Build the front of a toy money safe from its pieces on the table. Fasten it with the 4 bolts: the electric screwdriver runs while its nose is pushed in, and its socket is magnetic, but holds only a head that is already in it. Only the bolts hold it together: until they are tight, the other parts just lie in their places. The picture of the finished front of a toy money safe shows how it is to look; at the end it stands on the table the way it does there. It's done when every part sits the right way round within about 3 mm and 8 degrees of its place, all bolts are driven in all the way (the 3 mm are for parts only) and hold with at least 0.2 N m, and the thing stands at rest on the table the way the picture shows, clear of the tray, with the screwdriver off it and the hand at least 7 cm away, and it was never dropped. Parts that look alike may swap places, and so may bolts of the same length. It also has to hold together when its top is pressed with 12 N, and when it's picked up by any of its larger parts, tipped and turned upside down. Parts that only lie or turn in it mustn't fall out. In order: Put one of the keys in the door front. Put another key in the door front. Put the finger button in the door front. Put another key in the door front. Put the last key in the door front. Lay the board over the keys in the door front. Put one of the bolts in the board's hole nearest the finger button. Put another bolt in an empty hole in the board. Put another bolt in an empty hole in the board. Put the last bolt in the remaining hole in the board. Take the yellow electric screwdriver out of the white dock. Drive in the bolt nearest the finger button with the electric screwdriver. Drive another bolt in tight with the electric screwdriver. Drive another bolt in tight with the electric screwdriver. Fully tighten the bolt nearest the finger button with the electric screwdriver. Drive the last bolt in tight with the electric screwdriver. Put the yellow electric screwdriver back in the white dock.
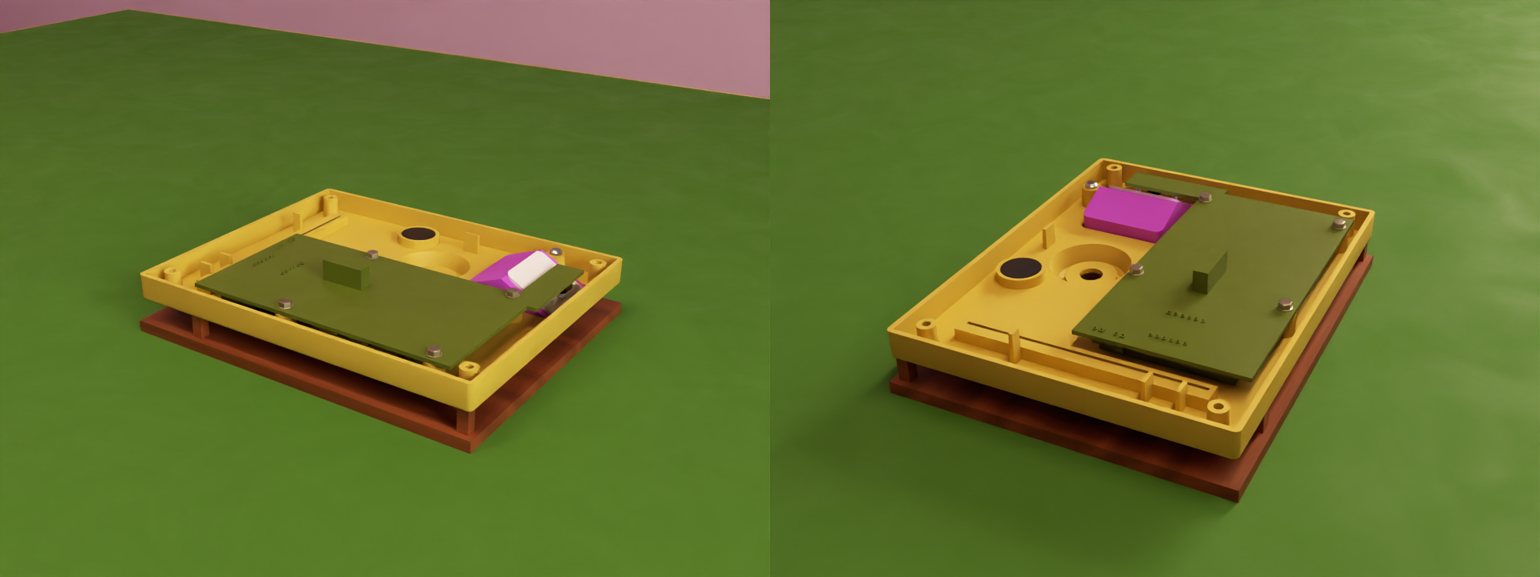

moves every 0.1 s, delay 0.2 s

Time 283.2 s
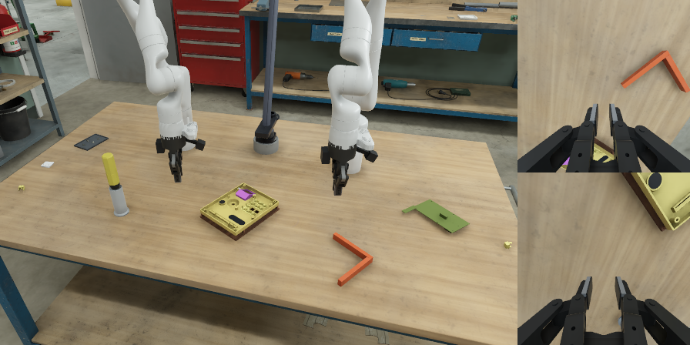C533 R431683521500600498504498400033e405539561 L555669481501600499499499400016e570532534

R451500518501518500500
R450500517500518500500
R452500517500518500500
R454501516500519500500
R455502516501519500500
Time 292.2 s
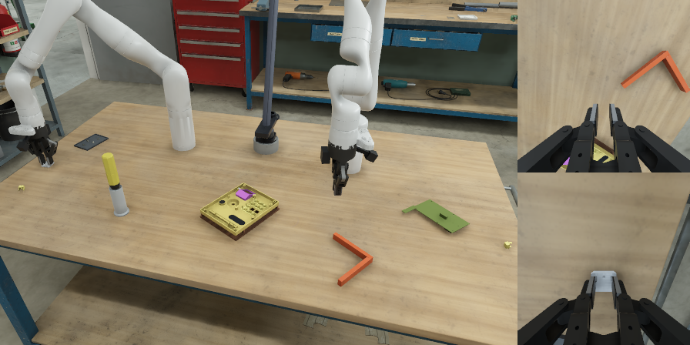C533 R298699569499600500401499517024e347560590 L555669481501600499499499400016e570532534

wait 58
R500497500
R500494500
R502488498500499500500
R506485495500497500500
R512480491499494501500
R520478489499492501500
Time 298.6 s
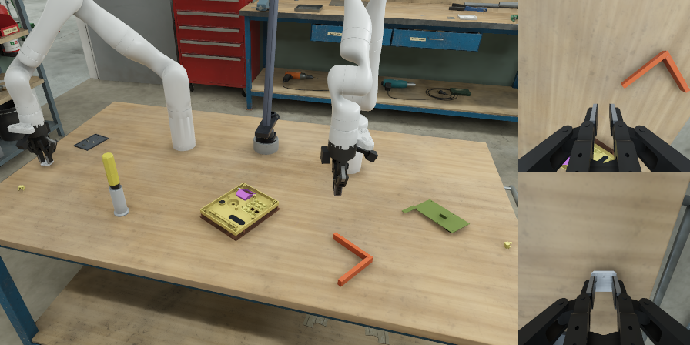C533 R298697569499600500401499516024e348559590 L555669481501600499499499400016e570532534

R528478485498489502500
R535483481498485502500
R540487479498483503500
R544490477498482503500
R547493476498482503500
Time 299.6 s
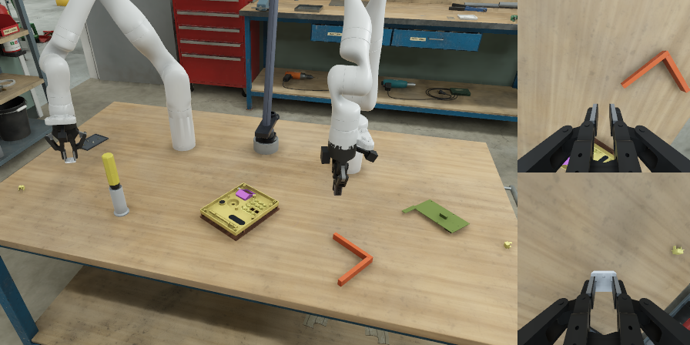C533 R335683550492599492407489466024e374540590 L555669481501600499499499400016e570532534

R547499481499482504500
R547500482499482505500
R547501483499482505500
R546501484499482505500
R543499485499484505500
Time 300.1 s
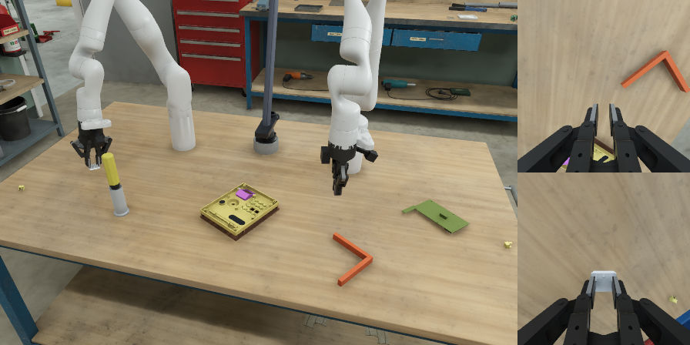C533 R360684540488598486425482437024e387535584 L555669481501600499499499400016e570532534

R541498487500485504500
R538498487500486504500
R535499489500487504500
R533499491500488504500
R533500492500488504500
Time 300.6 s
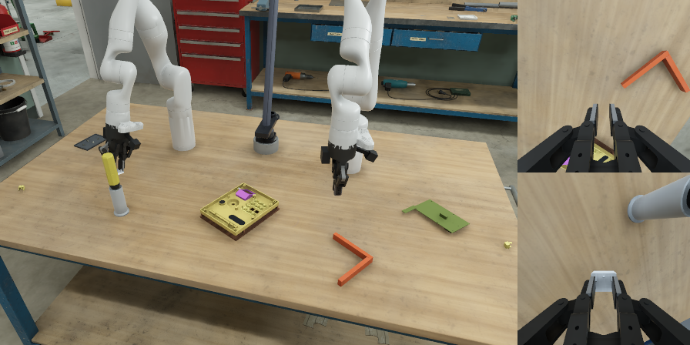C533 R382683532484597481449476418024e404533576 L555669481501600499499499400016e570532534

R533500492500488505500e534500492
R534501492500488505500
R537502492501487505500e534502494
R540501492501486506500
R539500493500486505500e531502500
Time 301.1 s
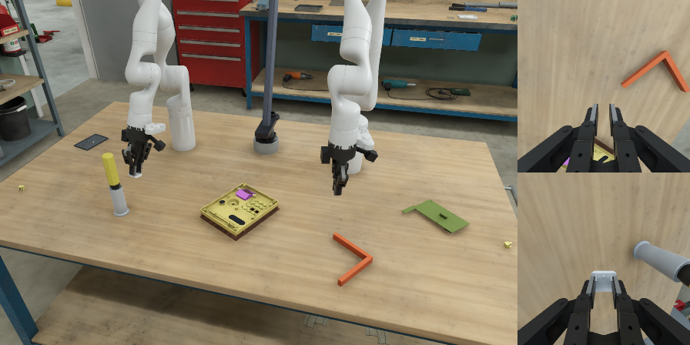C533 R397683528481596478467473410024e421533572 L555669481501600499499499400016e570532534

R542499493500485505500
R546498493501484506500
R550497494501483507500
R551497496502483508500
R550497495502482508500
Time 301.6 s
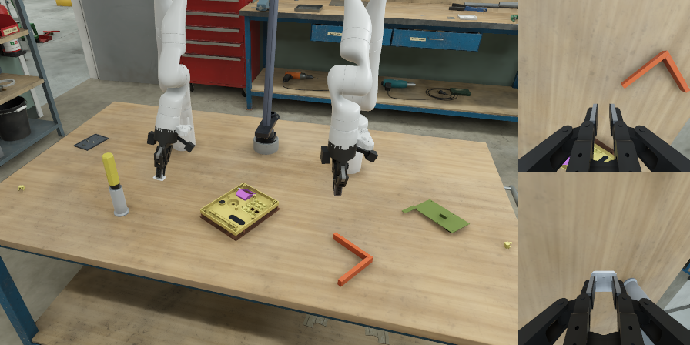C533 R421683524478594473498472404024e437534572 L555669481501600499499499400016e570532534

R550497493502483508500
R549497492502483507500e525507499
R550497493502483508500
R549497495502483508500
R550499497502483508500
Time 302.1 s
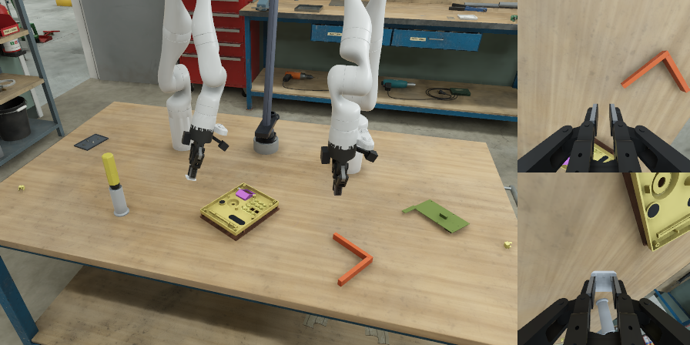C533 R447682521474591468532478408024e449536572 L555669481501600499499499400016e570532534

R551500498502484508500
R552499499502484509500
R548500499503485509500
R541504500502487507500
R531510499502490505500
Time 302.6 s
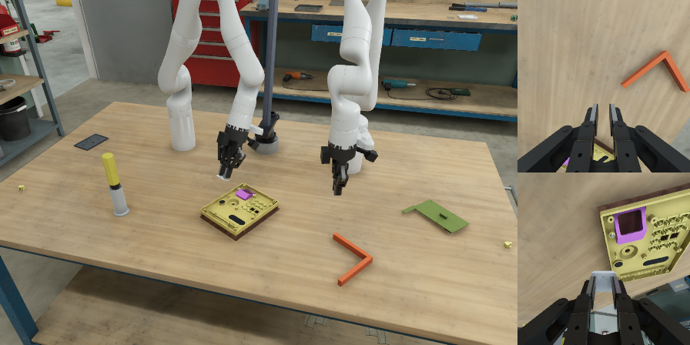C533 R474680519471588463562488422024e462542569 L555669481501600499499499400016e570532534

R523514499501493504500
R514517499501496503500
R508516500
R501513500500499500500
R500508500
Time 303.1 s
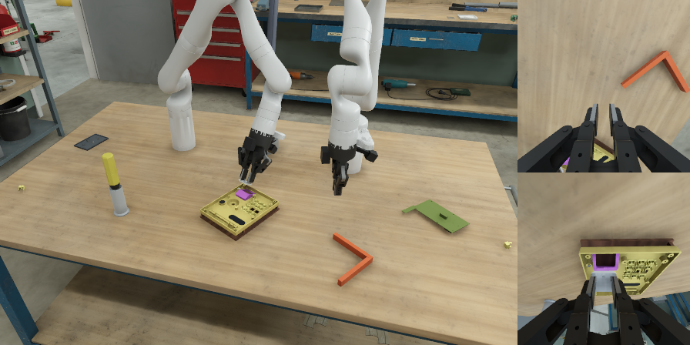C533 R490686519468587462574498433024e475551565 L555669481501600499499499400016e570532534

hold
hold
hold
R500500500
hold
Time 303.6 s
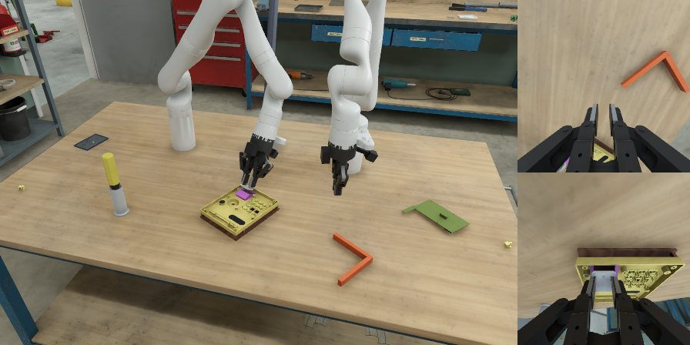C533 R490690519468587461575498434024e477553564 L555669481501600499499499400016e570532534

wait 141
R500501500
R500502500
R501503500501501501500
R501505499
R501508499
R500509500
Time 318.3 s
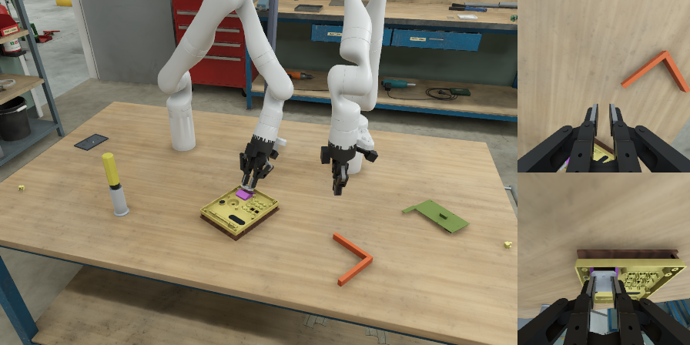C533 R491691519467587462575499433024e478554564 L555669481501600499499499400016e570532534

R500507500
R500504500
R500503500
R500503500
hold
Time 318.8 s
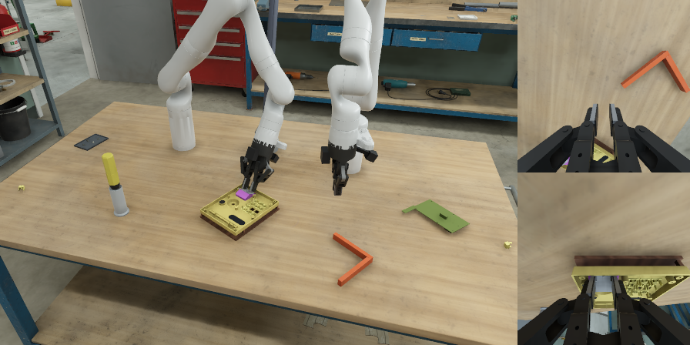C533 R491694519467587462574499433024e480556562 L555669481501600499499499400016e570532534

hold
hold
hold
Re497500496
hold
hold
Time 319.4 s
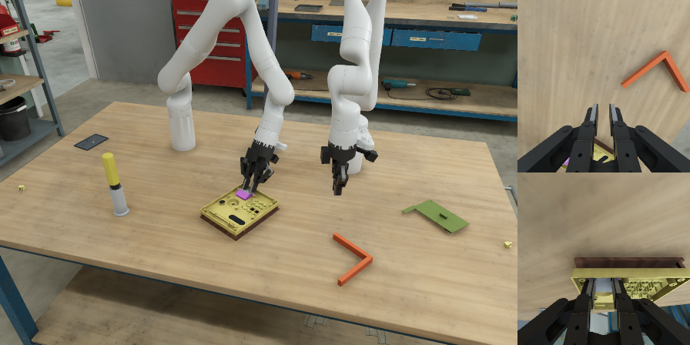C533 R491695519467587462575499433024e480556562 L555669481501600499499499400016e570532534

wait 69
R500500500500500500515
R500500500500500500508
hold
hold
hold
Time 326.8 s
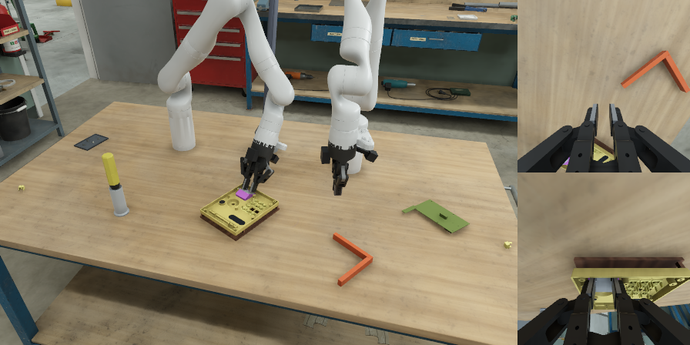C533 R491695519467587462575499433029e480557561 L555669481501600499499499400016e570532534

hold
hold
hold
hold
hold
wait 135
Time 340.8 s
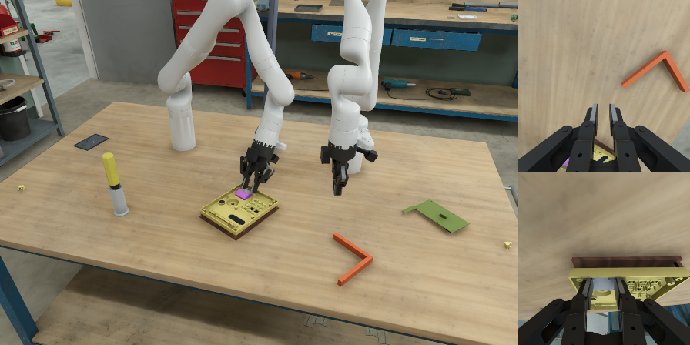C533 R491694519467587462575499433032e480557561 L555669481501600499499499400016e570532534

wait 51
R500499500
R500496500
R499491501
R497485501
R493482502500502499500
R486481504500505497500
R477484508501508496500
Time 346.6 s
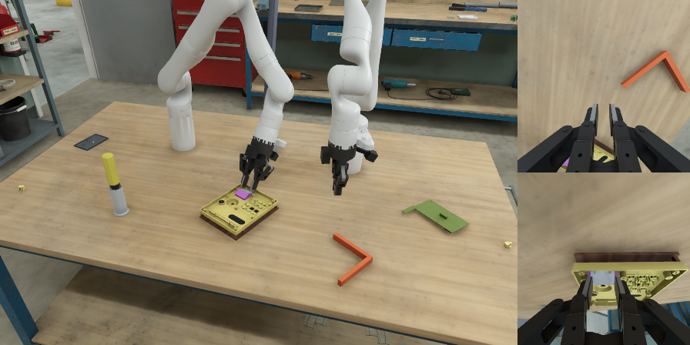C533 R490691519467587462575499433032e477554562 L555669481501600499499499400016e570532534

R468489511501510495500
R461494513501513494494
R455497512501515493500
R451499512502516493500
R448502512502517493505
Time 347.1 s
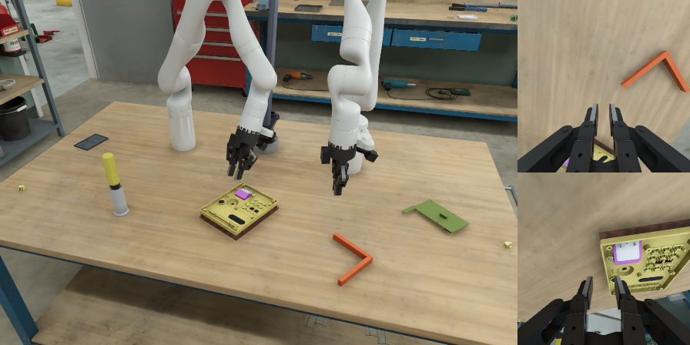C533 R477684524469589468563494422032e464545566 L555669481501600499499499400016e570532534

R447502512502517494514
R447500512502517494500
R448499513502517494491
R448500514502517495500
R447500514503517496500
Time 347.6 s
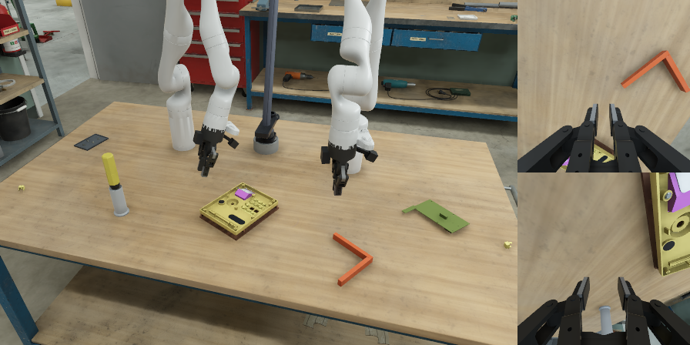C533 R450684530472594480535490407040e447537568 L555669481501600499499499400016e570532534

R447499512503518496500
R447499511503518496500
R447500510503518497500
R446499509503518498500
R446498506502518498500
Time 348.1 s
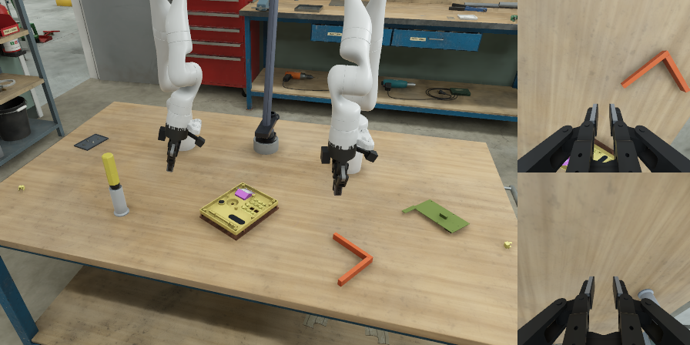C533 R422684537476597492503493400027e430533571 L555669481501600499499499400016e570532534

R445499505503518498500
R445503505504518499500
R445505505504518500500
R447504503503518500500
R447501501503518501500
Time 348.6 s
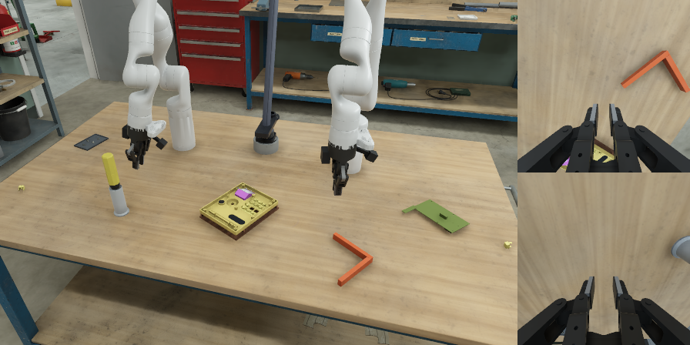C533 R393684541479598505470499405027e414534569 L555669481501600499499499400016e570532534

R447499500504518501500e477511484
R447499499504518501500
R447499499504518502500
R447499498504517503500
R448499495505517503500
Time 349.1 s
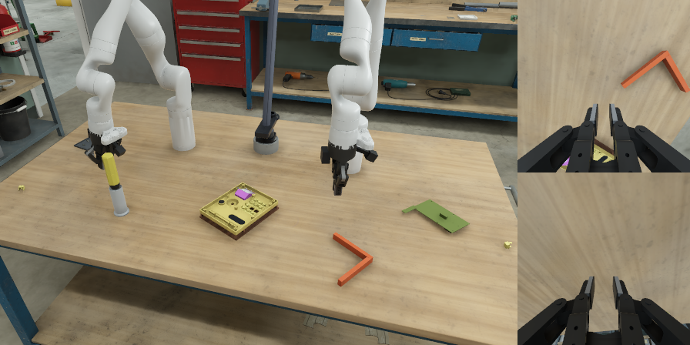C533 R365685541483597518440504420027e399539562 L555669481501600499499499400016e570532534

R447499493505517503500
R446498493505517503500
R445498493505517504500
R448500492505517504500
R450503492505517505500
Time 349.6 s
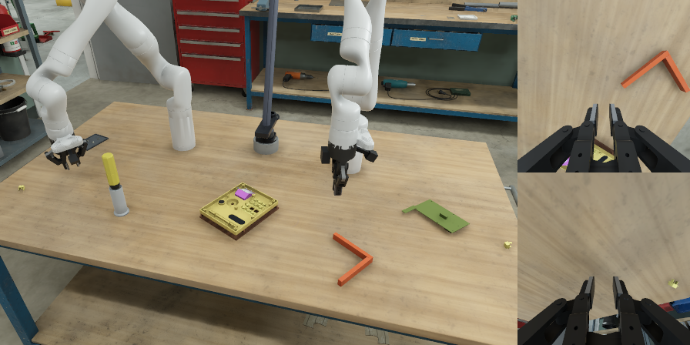C533 R336684539487594531417507444027e385550551 L555669481501600499499499400016e570532534

R450506493505516505500
R452510492505515505500
R455513492505514505500
R461516492504511505500
R469516494503508504500
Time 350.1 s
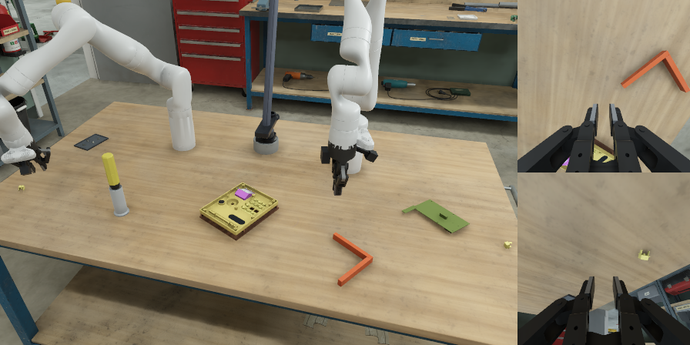C533 R309685535491590543404504472027e369570540 L555669481501600499499499400016e570532534

R478515496502506503500
R487511497501503502500
R494507499
R498503499500500501500
hold
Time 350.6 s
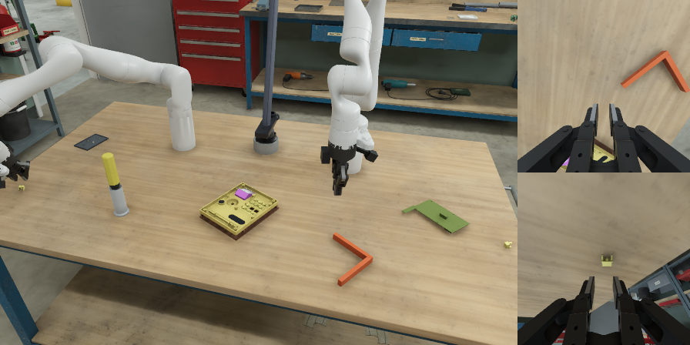C533 R294693532493587549401499487027e358589534 L555669481501600499499499400016e570532534

hold
hold
hold
hold
hold
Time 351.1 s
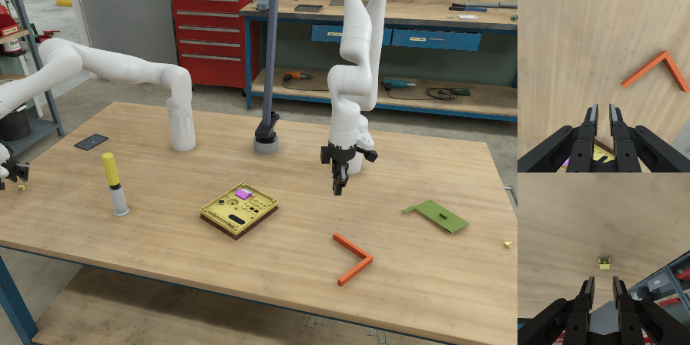C533 R294694532492587549401498487027e358590534 L555669481501600499499499400016e570532534

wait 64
R500501500
R499503499
R499506499500500501500
R499510499
R499511500
R500509500
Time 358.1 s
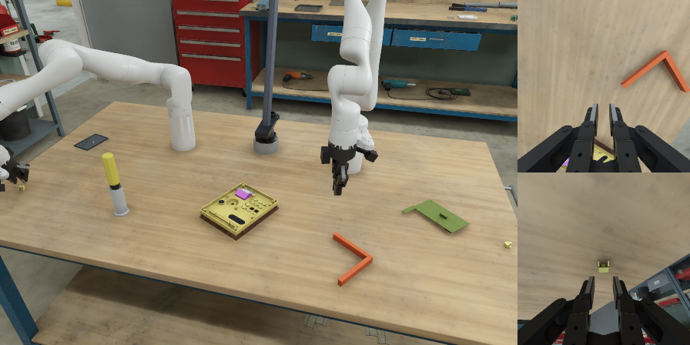C533 R293695532492587549401498487027e358591534 L555669481501600499499499400016e570532534

R500504500500500500473
hold
hold
hold
hold
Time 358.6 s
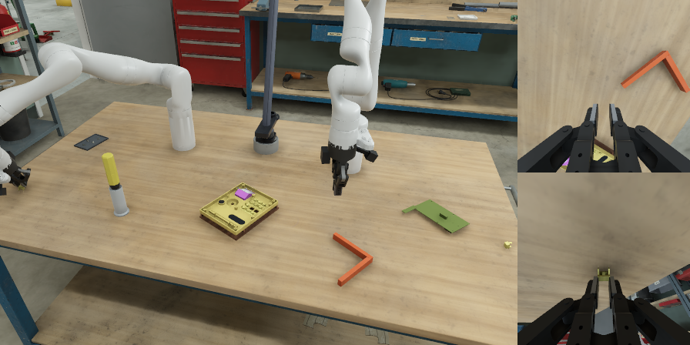C533 R293698532492587549401498487014e357593533 L555669481501600499499499400016e570532534

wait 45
R500498500 L498499501500501500500
R500495500 L494498502501503500500
R503490499500500499500 L488497505502506501500
R507485499499500498500 L482497507503508501500
R515481499498499495500 L474496510503511502500
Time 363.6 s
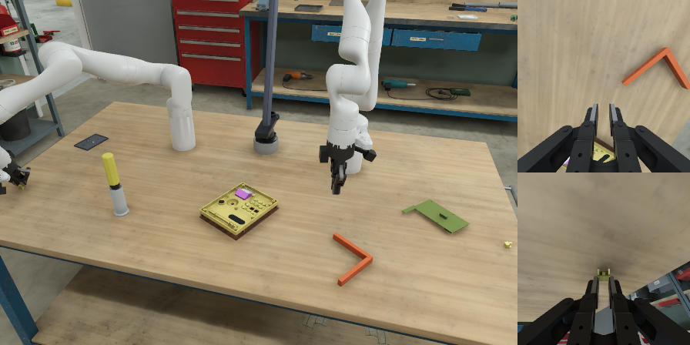C533 R293697532492587549401498487014e357592533 L553668482501600500496500400016e569532534

R524478499496498492500 L467495511504515503500
R533480500495497489500 L463494514504517503500
R540483501494497486500 L462492514504518503500
R546488501493496484500 L461492514505518504500e497503493
R549492502492496484500 L462493513505518505500
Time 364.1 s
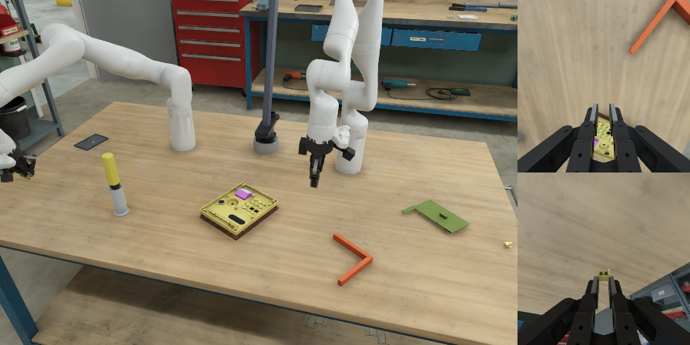C533 R306687531502590543402510483014e360581538 L537666488497600506471505404016e567532533

R551496501491496483500 L462494513504518505500
R553498500491496483500 L461493514504517505500
R552498499491496483500 L460493514504517506500
R551496499490496484500 L460494514504518506500
R550495501490496484500 L460494513504518506500
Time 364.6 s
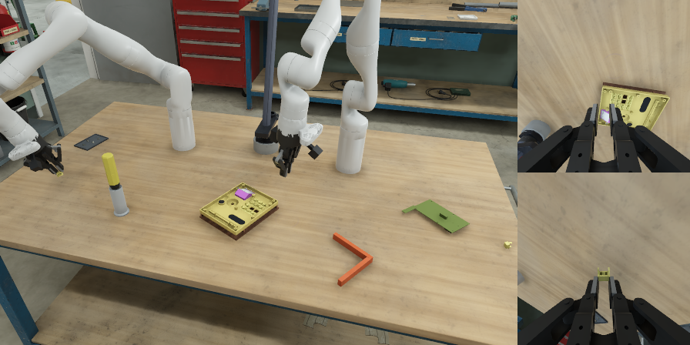C533 R333684531525592530410534471014e362567549 L516661496493599516441509420016e564534530

R550495502489496484500 L458494513504517507500
R551495502489496484500 L459494512503517507500
R551494503489496485500 L461494513503517507500
R551493501488496485500 L461493515503517508500
R550493501488497485500 L461492516503517508500
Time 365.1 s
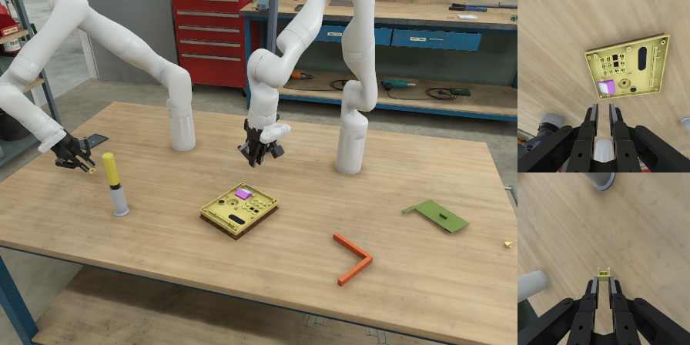C533 R360681532549586516425550456014e361560560 L494658503489596525417505444016e557538523

R550491501488497485500 L460492517502517508500
R550490500487497485500 L461493515502516509500
R550491500487497486500 L462493514502516509500
R550492501487498486500 L462492514502516509500
R551492502487498486500 L461492516502517509500
